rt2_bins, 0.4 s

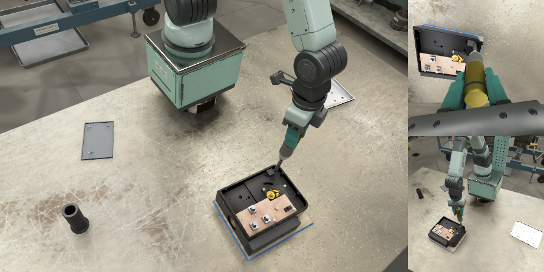R 449 -10 247, 8 6 -99, -26 96 4, 34. Camera 662 -489 829, -46 40 -80, 57 82 8

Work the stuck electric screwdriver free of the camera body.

0 128 128 128 128 128 128 255
